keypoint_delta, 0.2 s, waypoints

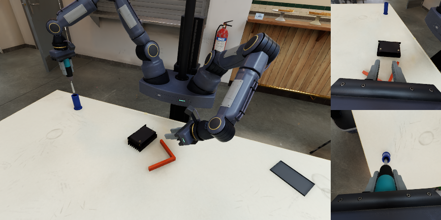R -501 420 920, 3 100 -1, -42 1 -91, 33. L 52 496 543, -66 58 48, 59 0 80, 30. Base. Camera 1420, 3 57 82, 100 -6 0

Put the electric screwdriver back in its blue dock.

R499506500487500470515500531 L500500500500500500500500500 B500500500
